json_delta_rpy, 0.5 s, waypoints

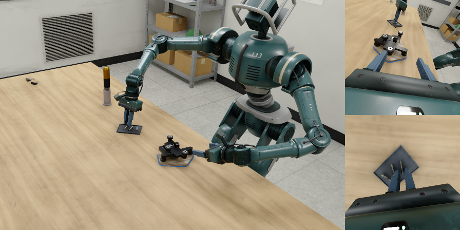R 543 -310 30, 20 7 -98, 30 -95 0, 14. L 463 141 98, 0 -93 -37, -100 0 0, 80. Base. Camera 1401 1041 948, -57 -67 -48, -78 62 6

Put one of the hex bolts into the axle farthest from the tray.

{"right": {"position": {"x": 0.4, "y": -0.5, "z": -16.6}, "rotation": {"roll": 0.0, "pitch": -0.1, "yaw": 0.1}}, "left": {"position": {"x": 0.0, "y": -0.1, "z": 0.1}}, "base": {"forward": -0.1, "left": -0.1, "turn_left": 0.0}}
